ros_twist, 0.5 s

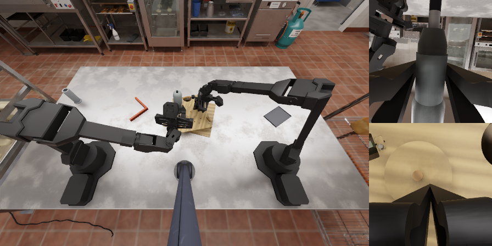R 354 -63 812, 3 34 -94, 100 -9 0, 0. L 246 26 975, 97 -17 -18, 17 99 -2, 29. Head 0 60. Camera -93 0 1412, 50 0 -87, 0 -100 0

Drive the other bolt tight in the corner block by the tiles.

right_twist: {linear: {x: 0.000, y: 0.000, z: 0.000}, angular: {x: 0.00, y: 0.00, z: 0.00}}
right_gripper: {position: 0.000}
left_twist: {linear: {x: 0.038, y: 0.006, z: 0.007}, angular: {x: 0.02, y: 0.00, z: 0.00}}
left_gripper: {position: 0.019}
head: {pan: 0.00, tilt: 0.00}
